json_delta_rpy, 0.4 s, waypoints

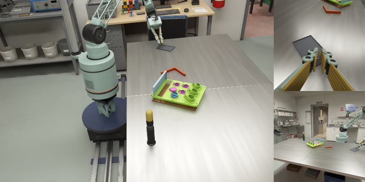R 539 -296 808, -54 -57 -62, -73 68 0, 11. Base. Camera -1257 -1310 1708, 66 49 -57, 55 -83 -9

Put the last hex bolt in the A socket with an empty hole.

{"arm": {"position": {"x": 0.4, "y": -1.1, "z": -18.5}, "rotation": {"roll": 0.7, "pitch": -0.6, "yaw": 0.4}}, "base": {"forward": -0.1, "left": -0.1, "turn_left": 0.0}}
